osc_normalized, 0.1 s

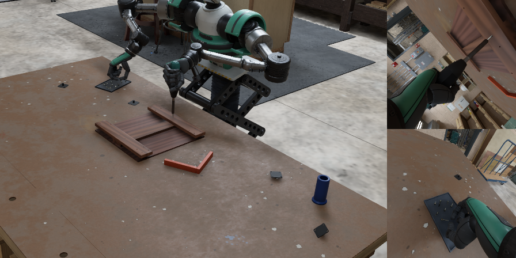R 488 -186 775, 11 20 -97, 79 -61 -4, 0, tips 17 36 107, 18 58 107, 6 44 74, -10 40 66, -21 39 60. L 571 319 950, 55 83 -12, -79 56 25, 0, tips 37 -65 102, 20 -34 73, 6 -33 72, -9 -28 70, -21 -28 68. Base. Camera 1719 1680 1714, -60 -65 -47, -75 65 5

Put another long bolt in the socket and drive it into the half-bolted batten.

[0.000, 0.000, 0.000, 0.000, 0.000, 0.000, 1.00, 0.000, 0.000, 0.000, 0.000, 0.000, 0.000, 0.000, 0.000, 0.000, 0.000, 0.000, 0.000, 0.000, 0.000, 0.000, -0.001, 0.001, -0.007, 0.000, 0.000, 0.000, 1.00, 0.000, 0.000, 0.000, 0.000, 0.000, 0.000, 0.000, 0.000, 0.000, 0.000, 0.000, 0.000, 0.000, 0.000, 0.000, 0.000, 0.000, 0.000]
